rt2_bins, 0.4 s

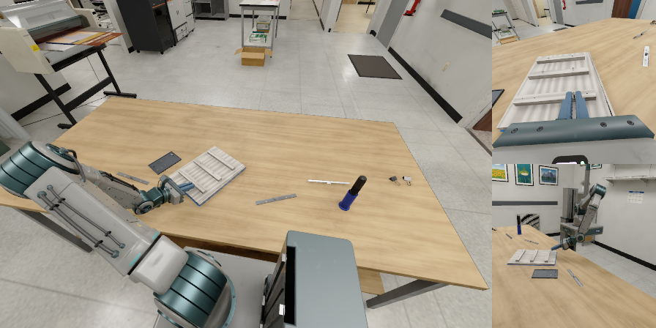R 279 -420 60, -48 -77 -43, -85 53 0, 6. Base. Head -80 47. Camera -62 72 781, 12 -67 -73, -98 -17 0

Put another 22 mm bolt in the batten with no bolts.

0 124 122 128 128 128 128 255 128 128 128 128 128
